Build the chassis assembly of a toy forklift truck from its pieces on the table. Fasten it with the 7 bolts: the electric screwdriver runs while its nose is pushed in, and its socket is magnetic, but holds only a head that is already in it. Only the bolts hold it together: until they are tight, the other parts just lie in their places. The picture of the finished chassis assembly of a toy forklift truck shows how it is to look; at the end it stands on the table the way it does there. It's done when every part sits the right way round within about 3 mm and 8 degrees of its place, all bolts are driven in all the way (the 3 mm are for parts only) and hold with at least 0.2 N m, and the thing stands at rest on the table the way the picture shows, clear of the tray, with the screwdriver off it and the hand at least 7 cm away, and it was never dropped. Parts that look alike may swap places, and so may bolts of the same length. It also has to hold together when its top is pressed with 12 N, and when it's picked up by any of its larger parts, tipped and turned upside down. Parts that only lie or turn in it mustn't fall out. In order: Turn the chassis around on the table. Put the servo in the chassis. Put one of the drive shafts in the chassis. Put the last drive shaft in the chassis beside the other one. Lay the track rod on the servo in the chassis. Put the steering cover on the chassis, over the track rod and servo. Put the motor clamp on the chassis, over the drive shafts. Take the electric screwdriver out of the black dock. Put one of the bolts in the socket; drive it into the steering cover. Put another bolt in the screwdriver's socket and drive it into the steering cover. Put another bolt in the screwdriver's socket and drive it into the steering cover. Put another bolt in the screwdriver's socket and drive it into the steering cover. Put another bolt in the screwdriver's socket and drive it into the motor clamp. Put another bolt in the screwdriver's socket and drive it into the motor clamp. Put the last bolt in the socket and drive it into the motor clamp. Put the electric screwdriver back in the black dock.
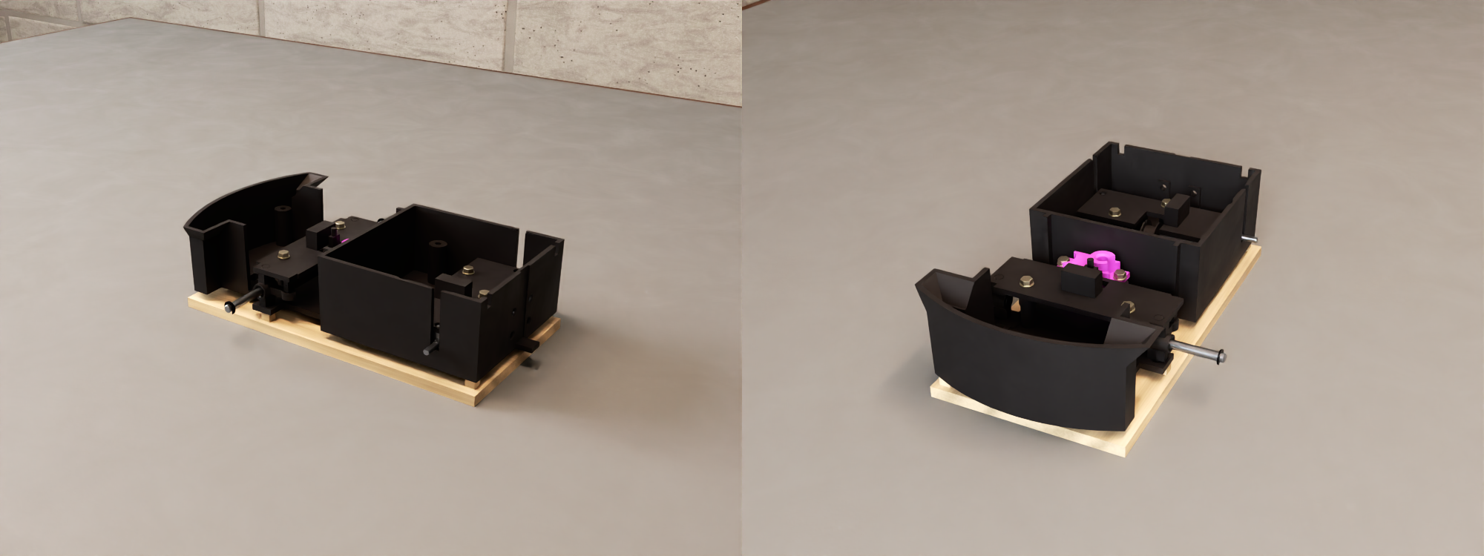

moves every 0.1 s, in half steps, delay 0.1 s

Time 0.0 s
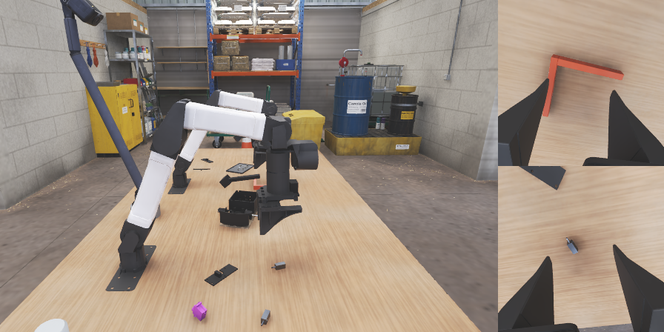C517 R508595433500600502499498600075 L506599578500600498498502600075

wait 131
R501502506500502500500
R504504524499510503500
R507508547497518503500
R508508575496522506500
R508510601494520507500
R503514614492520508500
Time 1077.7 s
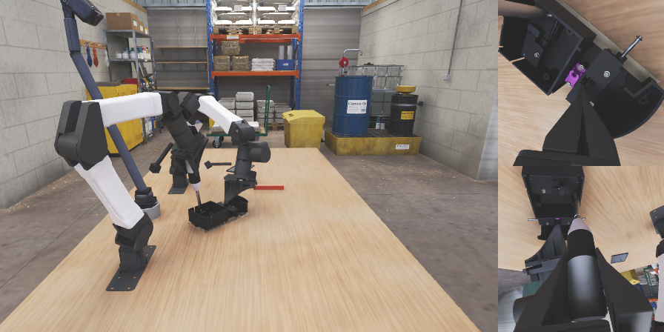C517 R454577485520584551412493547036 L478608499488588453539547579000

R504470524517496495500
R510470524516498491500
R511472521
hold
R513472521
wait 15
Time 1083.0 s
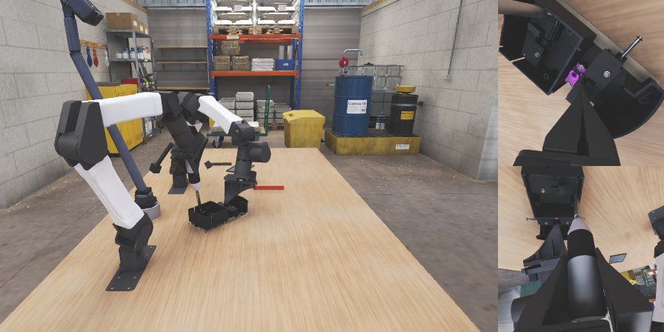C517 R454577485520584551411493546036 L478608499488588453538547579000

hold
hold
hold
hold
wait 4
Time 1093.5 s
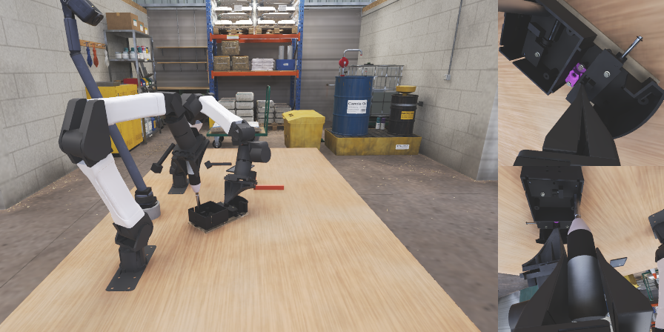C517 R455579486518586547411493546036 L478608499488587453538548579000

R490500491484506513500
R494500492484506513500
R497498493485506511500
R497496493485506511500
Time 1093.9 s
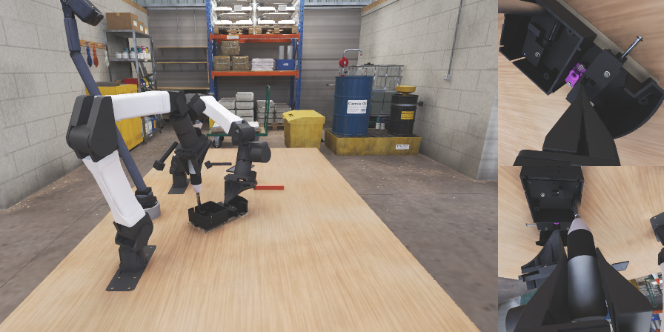C517 R456579487516589543412493547036 L478608499488587453538548579000

R499494494486506508500
R501494497486506508500
R504492500
R504494498485506506500
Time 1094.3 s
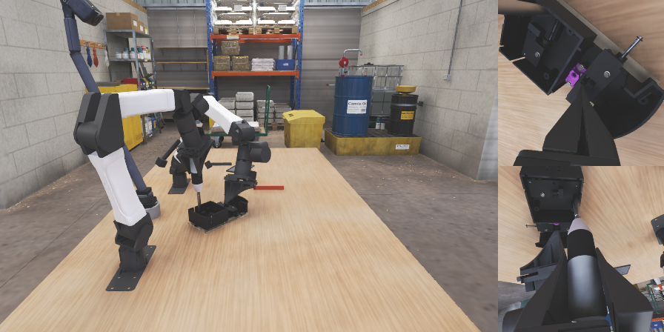C517 R457578489514591540412493548036 L478608499488587453538548579000

R505500496485506506500
R502506488483506507500
R498514479480506509500
R492526471476506510500
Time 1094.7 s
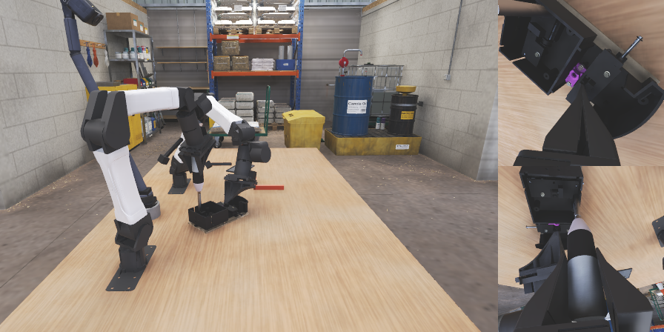C517 R457578490513592537413493548036 L478608499488587453538548579000

R485538461471506513500
R480548452467506514500
R477554445466506517500
R477558445
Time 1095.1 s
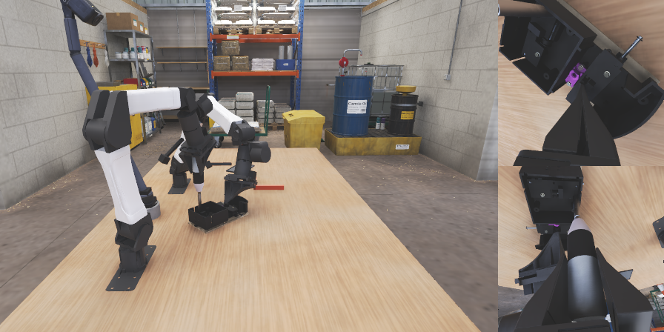C517 R458579490513592536413493548036 L478608499488587453538548579000

R480558448467504514500
R479554450
R479552450
R478552448469502513500
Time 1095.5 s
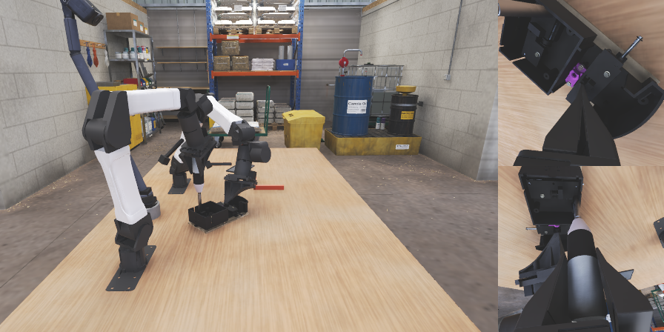C517 R458580490513592536413493549036 L478608499488587453538548579000

hold
hold
hold
R478550448469502513500
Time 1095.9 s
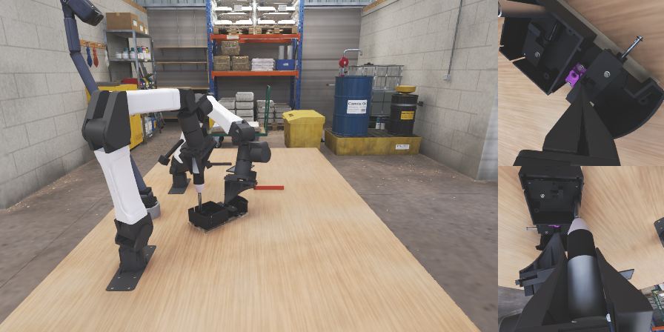C517 R458580490513592536413493549036 L478608499488587453538548579000

R477550447
hold
hold
R477548447469502513500
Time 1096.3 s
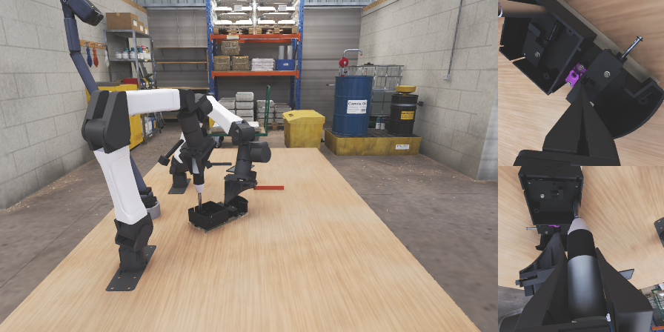C517 R458580490513592536413493549036 L478608499488587453538548579000

R476546447
hold
hold
hold
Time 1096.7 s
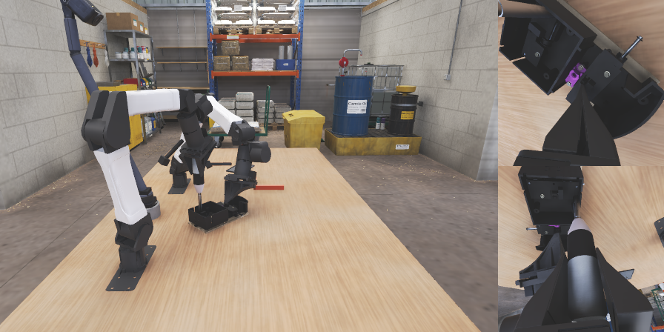C517 R457580490513592536413493549036 L478608499488587453538548579000

R477546445
hold
R475546446
R475548446
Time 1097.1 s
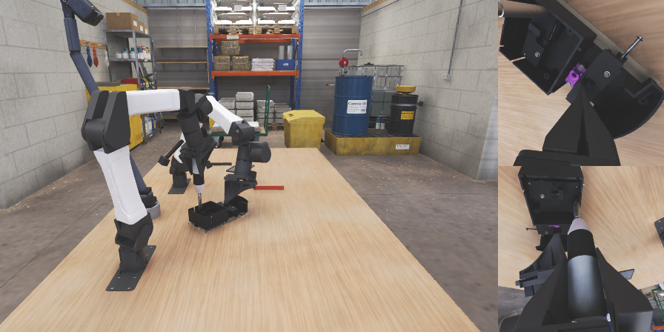C517 R457580490513592536413493549036 L478608499488587453538548579000

hold
hold
R476548443
hold
